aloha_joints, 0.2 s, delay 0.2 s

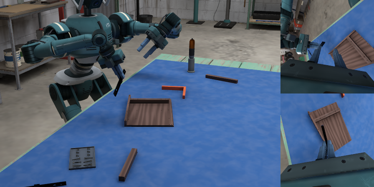R joints 96 52 -82 101 -76 77 -72, 491 -163 190, 15 41 -90, 82 46 35, 4. L joints 90 25 -69 77 -55 83 -141, 477 -12 269, -26 -71 -66, 19 64 -75, 40. Torso joints 277. Base. Camera 1747 -1204 747, -68 63 -37, 68 73 -1
[1.578, 0.433, -1.201, 1.343, -0.952, 1.441, -2.465, 0.37, 1.668, 0.906, -1.428, 1.770, -1.323, 1.341, -1.260, 0.04, 0.277, 0.000, 0.000, 0.000]

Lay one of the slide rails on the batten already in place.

[1.551, 0.324, -1.164, 1.217, -0.930, 1.402, -2.543, 0.37, 1.705, 0.921, -1.352, 1.964, -1.282, 1.254, -1.608, 0.00, 0.273, 0.000, 0.000, 0.000]
